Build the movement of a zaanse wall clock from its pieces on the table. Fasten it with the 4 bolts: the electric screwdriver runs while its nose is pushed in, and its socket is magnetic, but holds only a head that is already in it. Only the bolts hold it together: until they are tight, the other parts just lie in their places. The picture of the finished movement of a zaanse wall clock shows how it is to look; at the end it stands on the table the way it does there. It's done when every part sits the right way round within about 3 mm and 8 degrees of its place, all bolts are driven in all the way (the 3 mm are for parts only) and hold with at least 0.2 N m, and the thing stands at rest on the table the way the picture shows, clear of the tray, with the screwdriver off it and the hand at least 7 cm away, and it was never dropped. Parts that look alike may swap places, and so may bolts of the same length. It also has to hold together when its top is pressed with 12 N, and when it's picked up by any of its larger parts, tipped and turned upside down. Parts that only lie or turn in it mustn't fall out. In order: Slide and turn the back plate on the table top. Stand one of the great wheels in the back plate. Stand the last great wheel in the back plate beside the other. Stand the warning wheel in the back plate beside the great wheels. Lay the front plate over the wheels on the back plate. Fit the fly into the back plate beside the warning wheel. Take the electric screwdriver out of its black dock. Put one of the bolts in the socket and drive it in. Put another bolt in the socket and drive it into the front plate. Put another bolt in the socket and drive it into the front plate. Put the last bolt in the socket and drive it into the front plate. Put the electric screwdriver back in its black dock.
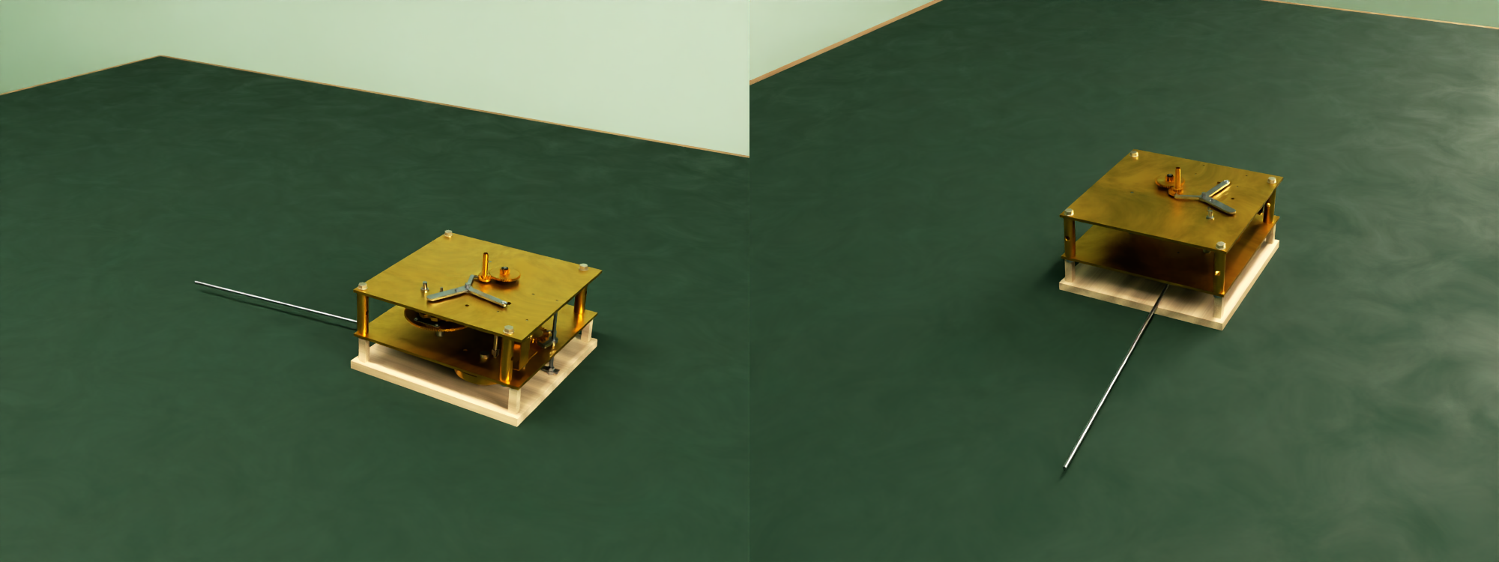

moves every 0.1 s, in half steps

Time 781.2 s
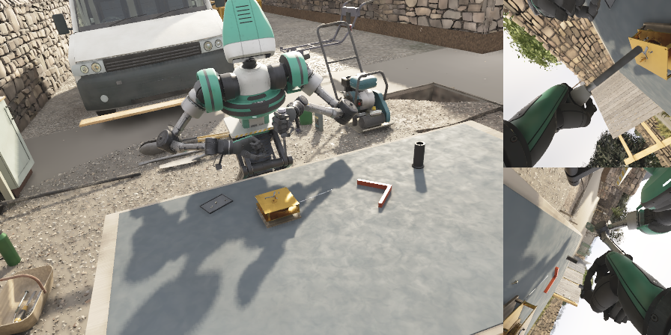C528 R490664574580526445557500582000t518541605i519553607m507545567r490541559l478540554e379660635 L517630551522501402598496522000t535435601i520462568m506463568r491468564l479469562e587658653

L604500497500476500500
L606500498502474500500t499494497i500493489
L608500498502474499500
L608500498502474499500m500494489
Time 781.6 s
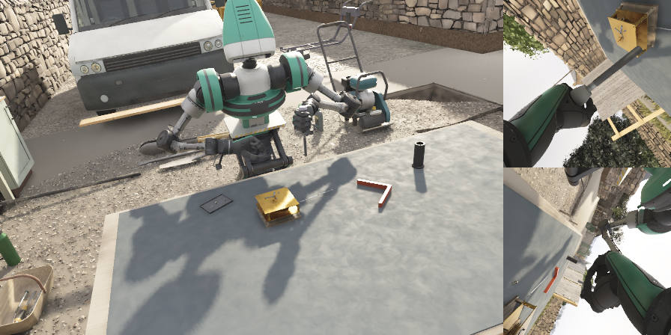C528 R490664574580526445557500582000t518541605i519553607m507545567r490541559l478540554e379660635 L540630551538501407592495538000t535435602i520462568m506463568r491468564l479469562e594655663

L608500498500474498500
L608500498500472500500
L610500497502472500500
L610500497502472500500i501494489
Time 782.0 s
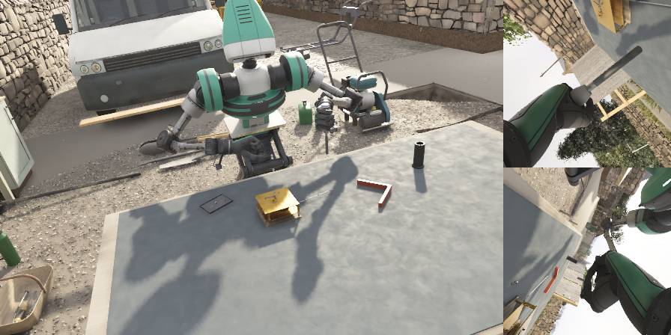C528 R490664574580526445557500582000t518541605i519553607m507545567r490541559l478540554e379660635 L563630551554501416584494554000t535435602i520462568m506463568r491468564l479469562e598651671

L610502497502474500500
L608502498502474500500e506492526
L610500499502474500500l499490485
L610498499500474498500m499494489
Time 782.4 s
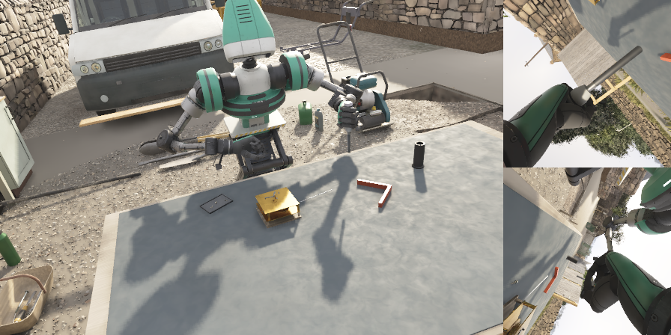C528 R490664574580526445557500582000t518541605i519553607m507545567r490541559l478540554e379660636 L586631551568502427573494568000t535435602i520462568m506463568r491468564l479469562e600648677

L608498496500474498500t498494496
L602498497502474500500
L587500497502478500500
L568498499502482500500
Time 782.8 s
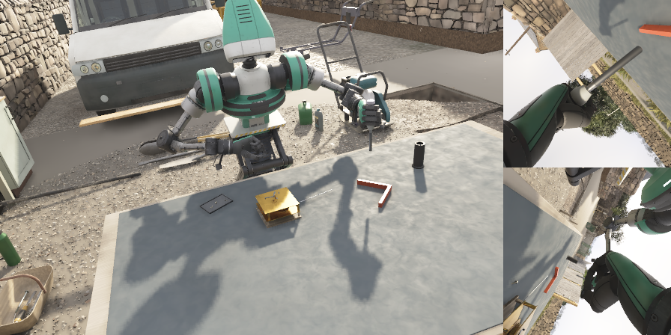C528 R490664574580526445557500582000t518541605i519553607m507545567r490541559l478540554e379660636 L606631551579502439561493579000t535435602i520462568m505463568r491468564l478469561e601646678

L546498499500488500500
L527496499500492500500i502494489m500494489
L513498499
hold
